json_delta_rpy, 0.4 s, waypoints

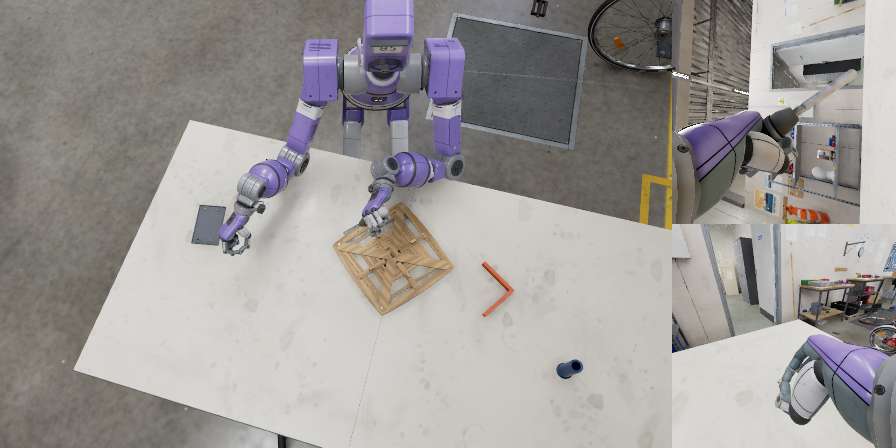R 595 -445 146, 52 19 -83, 43 -90 6, 0, tips 18 41 106, 19 54 107, 7 45 62, -10 44 56. L 580 -4 249, 88 36 -29, -47 69 -56, 0, tips 35 -64 102, 20 -38 67, 5 -37 66, -10 -35 60. Base. Camera 1170 -88 1689, -40 -4 -92, -1 100 -3

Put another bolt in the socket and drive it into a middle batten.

{"right": {"position": {"x": -3.7, "y": 54.4, "z": -4.7}, "rotation": {"roll": 2.8, "pitch": -4.8, "yaw": 17.3}, "thumb": {"thumb_x": 0.5, "thumb_y": 2.9, "thumb_z": -1.3}, "index": {"index_x": 1.0, "index_y": -3.0, "index_z": -2.3}, "middle": {"middle_x": 0.0, "middle_y": 0.1, "middle_z": 0.0}, "ring": {"ring_x": 0.0, "ring_y": -0.5, "ring_z": 0.4}}, "left": {"position": {"x": 3.4, "y": -2.9, "z": 14.0}, "rotation": {"roll": -6.1, "pitch": -4.1, "yaw": 0.6}, "thumb": {"thumb_x": -1.0, "thumb_y": -0.1, "thumb_z": 0.1}, "index": {"index_x": 0.9, "index_y": -8.1, "index_z": -9.9}, "middle": {"middle_x": 0.1, "middle_y": -8.0, "middle_z": -5.7}, "ring": {"ring_x": 0.1, "ring_y": -7.1, "ring_z": -6.8}}, "base": {"forward": 0.1, "left": 0.1, "turn_left": 0.0}}
